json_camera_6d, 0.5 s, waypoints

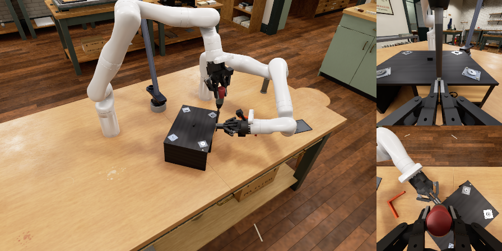R 144 -147 1066, 21 91 37, -83 36 -42, 36. L 163 3 1189, -94 -1 35, 28 -63 72, 2. Camera 932, 2 -75 -66
{"right": {"position": [0.144, -0.147, 1.066], "rotation": [0.512, 0.221, -0.830, -0.834, 0.359, -0.419], "gripper": 0.036}, "left": {"position": [0.163, 0.003, 1.189], "rotation": [-0.210, -0.775, -0.597, 0.278, -0.632, 0.723], "gripper": 0.002}}

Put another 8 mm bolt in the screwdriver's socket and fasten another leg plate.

{"right": {"position": [0.144, -0.135, 1.076], "rotation": [0.512, 0.222, -0.830, -0.834, 0.358, -0.419], "gripper": 0.026}, "left": {"position": [0.163, 0.009, 1.194], "rotation": [-0.212, -0.774, -0.596, 0.277, -0.633, 0.723], "gripper": 0.000}}
